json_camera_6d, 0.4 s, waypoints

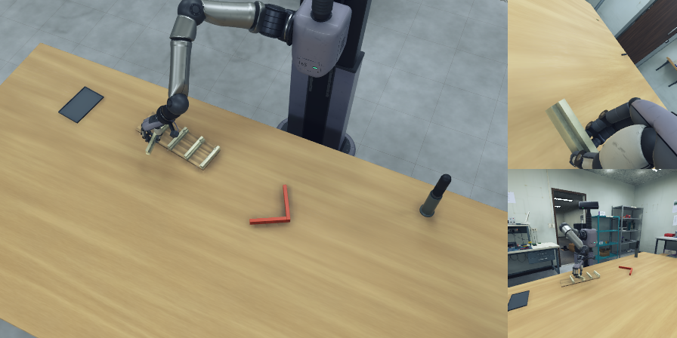R -346 -100 1813, -4 60 80, -100 -7 1, 10, tips 13 27 105, 18 51 105, 4 50 105, -11 47 102. Base. Camera 1552, -1 -53 -85
{"arm": {"position": [-0.346, -0.100, 1.813], "rotation": [-0.062, 0.800, -0.596, -0.997, -0.072, 0.006], "gripper": 0.010, "thumb": [0.013, 0.027, 0.105], "index": [0.018, 0.051, 0.105], "middle": [0.004, 0.050, 0.105], "ring": [-0.011, 0.047, 0.102]}, "base": [0.000, 0.000, 0.000]}

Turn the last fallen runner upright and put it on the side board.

{"arm": {"position": [-0.375, -0.123, 1.840], "rotation": [-0.408, 0.775, -0.483, -0.913, -0.337, 0.230], "gripper": 0.000, "thumb": [0.012, 0.039, 0.102], "index": [0.017, 0.044, 0.103], "middle": [0.004, 0.049, 0.105], "ring": [-0.011, 0.044, 0.101]}, "base": [0.000, 0.000, 0.000]}
